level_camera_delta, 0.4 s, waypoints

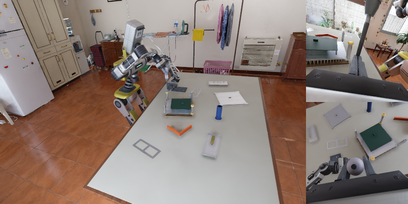R 71 609 1487, 52 82 -25, -44 0 -90, 35. L 68 787 1500, -51 9 -86, -86 0 51, 1. Base. Camera 873, -5 52 85, 100 9 0

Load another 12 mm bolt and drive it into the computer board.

R499501500500500500480 L500500500500500500514 B500500500
